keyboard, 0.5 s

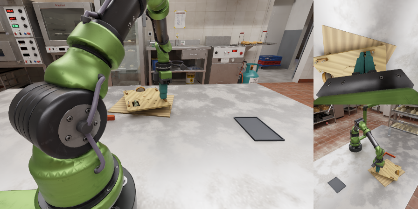R 27 256 641, 0 100 0, 27 0 -96, 6. Camera 314, -1 43 90, 100 1 0

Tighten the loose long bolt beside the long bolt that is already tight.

> w3 e41
